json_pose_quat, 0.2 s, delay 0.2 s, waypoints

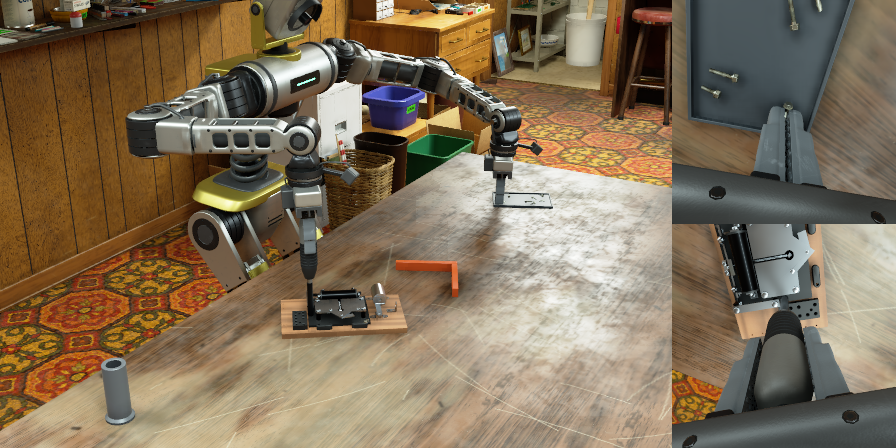R 387 -408 169, 2 1 -100, 64 -77 0, 32. L 455 354 15, -2 -1 -100, 42 -91 0, 2. Base. Camera 1278 -1694 853, -50 78 -38, 84 53 -2
{"right": {"position": [0.387, -0.408, 0.169], "rotation": [0.004, -0.940, -0.342, -0.011], "gripper": 0.032}, "left": {"position": [0.455, 0.354, 0.015], "rotation": [0.003, 0.977, 0.212, -0.013], "gripper": 0.002}, "base": [0.000, 0.000, 0.000]}

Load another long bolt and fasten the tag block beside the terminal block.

{"right": {"position": [0.387, -0.408, 0.164], "rotation": [0.006, -0.940, -0.340, -0.011], "gripper": 0.000}, "left": {"rotation": [0.004, 0.976, 0.216, -0.014], "gripper": 0.000}, "base": [0.000, 0.000, -0.001]}
